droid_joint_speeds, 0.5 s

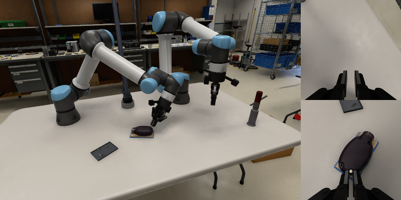R joints 54 38 82 96 115 138, 390 87 69, 12 -55 -83, -98 -20 -1, 6. L joints -9 -3 111 108 90 41, 527 357 224, 0 0 -100, 77 -64 0, 14. Camera 1144 -149 581, -87 25 -43, 30 95 -4

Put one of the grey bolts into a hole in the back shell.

[0.00, 0.02, 0.02, 0.04, 0.00, 0.00, 1.00, 0.00, 0.00, 0.00, 0.00, 0.00, 0.00, 0.84]
